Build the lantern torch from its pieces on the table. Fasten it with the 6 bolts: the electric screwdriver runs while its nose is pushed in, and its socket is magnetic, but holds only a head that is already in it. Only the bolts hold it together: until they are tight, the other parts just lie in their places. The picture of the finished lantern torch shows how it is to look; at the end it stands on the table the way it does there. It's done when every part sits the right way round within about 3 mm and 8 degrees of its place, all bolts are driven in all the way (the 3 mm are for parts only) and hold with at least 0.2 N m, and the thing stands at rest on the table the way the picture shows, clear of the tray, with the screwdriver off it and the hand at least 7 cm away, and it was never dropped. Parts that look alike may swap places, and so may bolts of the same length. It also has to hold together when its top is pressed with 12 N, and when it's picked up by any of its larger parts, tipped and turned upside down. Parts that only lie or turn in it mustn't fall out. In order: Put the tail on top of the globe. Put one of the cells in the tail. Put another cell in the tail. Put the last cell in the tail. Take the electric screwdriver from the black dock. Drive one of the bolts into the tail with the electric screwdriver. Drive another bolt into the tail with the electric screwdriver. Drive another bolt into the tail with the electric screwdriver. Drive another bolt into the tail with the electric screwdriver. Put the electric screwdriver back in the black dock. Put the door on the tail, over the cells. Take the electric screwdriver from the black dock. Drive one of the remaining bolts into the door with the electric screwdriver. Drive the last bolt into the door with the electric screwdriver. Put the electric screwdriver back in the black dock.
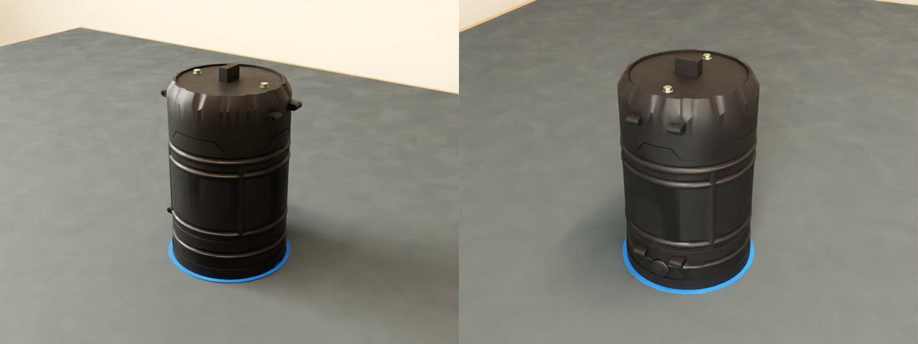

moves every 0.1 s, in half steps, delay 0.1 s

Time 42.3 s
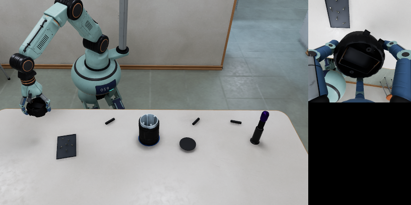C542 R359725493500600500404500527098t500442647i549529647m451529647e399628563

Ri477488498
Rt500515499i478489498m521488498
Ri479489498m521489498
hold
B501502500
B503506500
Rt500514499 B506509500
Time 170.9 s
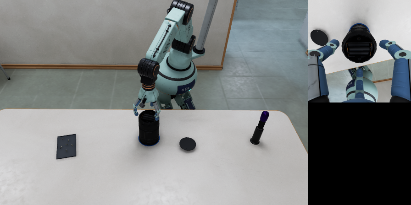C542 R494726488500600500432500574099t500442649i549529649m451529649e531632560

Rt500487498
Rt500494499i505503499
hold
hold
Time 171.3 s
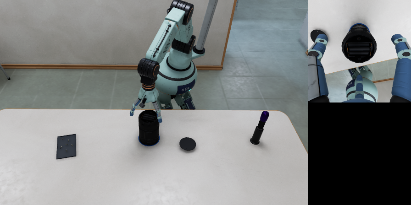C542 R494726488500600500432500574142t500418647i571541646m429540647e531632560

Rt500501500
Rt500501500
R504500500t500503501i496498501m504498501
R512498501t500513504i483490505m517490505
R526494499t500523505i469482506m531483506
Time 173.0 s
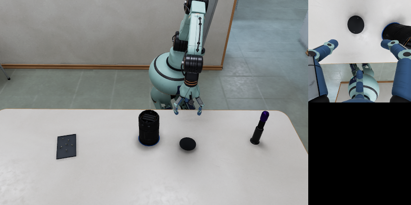C542 R543719487500600500414500551103t500441647i551530647m449530646e551626568

R592490496500484498500t500532493i461478489m539478489
R590492496500484498500t500528492i467481488m533481488
R588494496500484498500t500488502i513508502m486508502
R588494496500486498500t500481505i522513507m477513507
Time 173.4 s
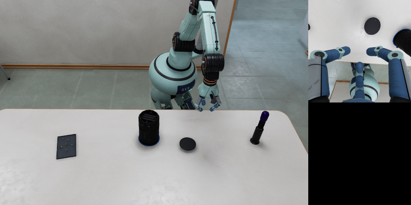C542 R561717486500600500409500541039t500469643i522513642m478513642e558626568

R590492496500486498500t500481505
R594492497500484500500t500499501i506503501m494503501
R592492496500484500500
R592492496500484498500t500504500i496498500m504498500
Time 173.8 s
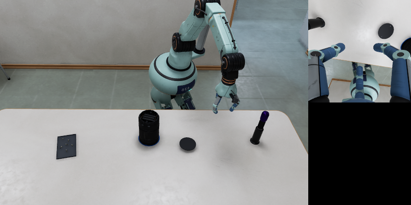C542 R584715486499600500404499529071t500456647i537522647m463522646e564628566

R594492497500482498500t500505500i496498500m504498500
R596494497500482498500t500508498i490494498m510494498
R594496499500480498500t500521494i475486491m525486491
R592496500500480498500t500524492i471483488m529483488
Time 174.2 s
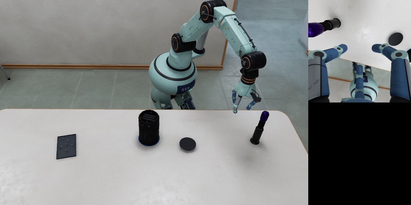C542 R604714485500600500401500516059t500462646i533519646m467519646e572633563

R590494500500478500500t500522493i475486489m525486489
R584496500500476500500t500488505i515509507m485509507
R576498498500476498500t500481507i523513510m477513510
R564502497500478498500
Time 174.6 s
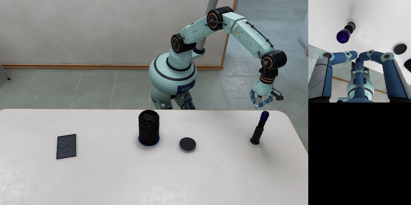C542 R624713485499600501400499499007t500484640i508505638m492505638e581641559

R546504498500480498500i510506502
R534504500500484498500
R518504499500490500500
R508504498500494500500
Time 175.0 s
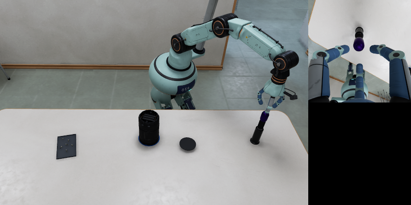C542 R635713485500600501401500484053t500465647i530517646m470517646e587647556

hold
hold
hold
hold
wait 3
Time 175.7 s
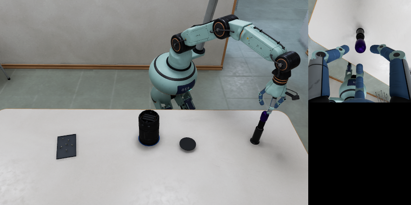C542 R636714484500600501402500482054t500465646i530517646m470517646e588648556

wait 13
R500508500
R498522500
R496542500
R496560500
R496570502500500502500
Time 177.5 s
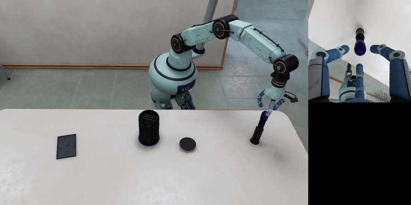C542 R636717484500600501402500482054t500465646i530517646m470517646e588648556

R496574502
R498570500
R500564498
R500556500
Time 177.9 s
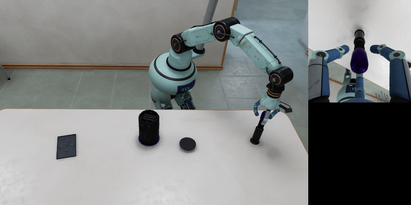C542 R635734485499600501402499482054t500465646i530518646m470517646e589651554

R500542500
R500530500
R500518500
R500510500
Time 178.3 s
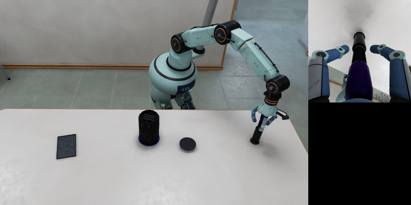C542 R635744484499600501402499482054t500465646i530518646m470517646e590654552

R500506500
hold
hold
Rt500505500i496498500m504498500
hold
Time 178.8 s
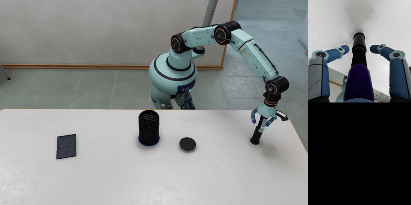C542 R635745484499600501402499482054t500465646i530518646m470517646e590654552

Rt500505500i496498500m504498500
Rt500505500i496498500m504498500
Rt500505500i496498500m504498500
Rt500505500i496497500m504498500
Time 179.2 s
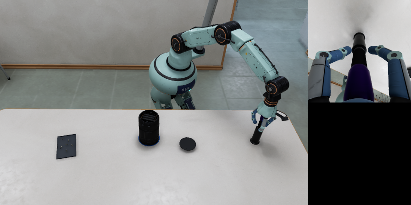C542 R635745484499600501402499482042t500472646i525515646m474515646e590654552

Rt500505500i496497500m504498500
Rt500505500i496497500m504498500
Rt500505500i496498500m504498500
Rt500499500i496498500m504498500
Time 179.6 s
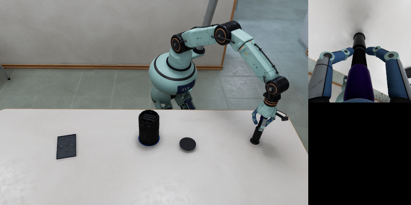C542 R635745484499600501402499482031t500477647i521512646m479512646e590654552

Rt500499500i496498500m504497500
Ri496498500m504497500
Ri500500499m504497500
Rt500506498i494496497m506497497
Rt500519491i478487486m521488486
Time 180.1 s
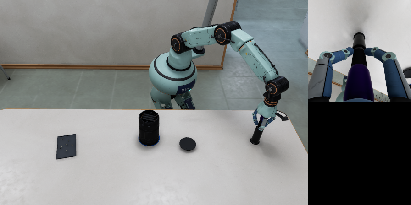C542 R635745484499600501402499482027t500476647i518510647m482510647e590654552

Rt500530483i465480473m534481473
Rt500533479i461478467m537478467
Rt500532480
R500500498t500531480i463478468m536479468
R500494498
R500486498
